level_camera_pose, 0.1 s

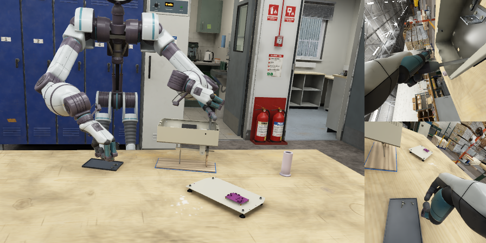R -278 485 1233, 8 99 9, 78 -1 -62, 0, tips 24 46 133, 27 70 135, 9 54 93. L 209 276 1418, 89 42 18, -24 12 96, 0, tips 85 -118 98, 31 -43 87, 7 -47 77. Base. Camera 532, 2 24 97, 100 -6 0
R430621558508599509578499438000t500500500i500500500m500500500 L552569605589542518476512596000t500500500i500500500m500500500 B500500500

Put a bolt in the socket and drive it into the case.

L552569605589541518476511596000t498500501i501500495m500497495
